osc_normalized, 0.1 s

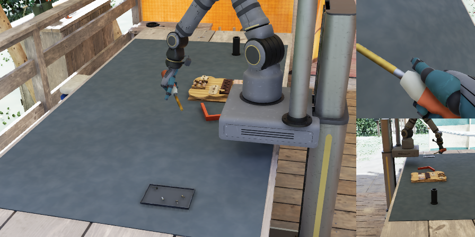R 389 -103 123, -39 -19 -90, 80 42 -43, 0, tips 57 79 66, 17 26 67, 4 21 56. Base. Camera -45 1407 831, 25 -85 -46, -97 -26 -4

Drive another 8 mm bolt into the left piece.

[0.005, 0.152, 0.009, -0.067, 0.029, 0.061, 1.00, 0.000, 0.000, 0.000, 0.000, 0.000, 0.000, 0.000, 0.000, 0.000, 0.000, 0.000, 0.000]
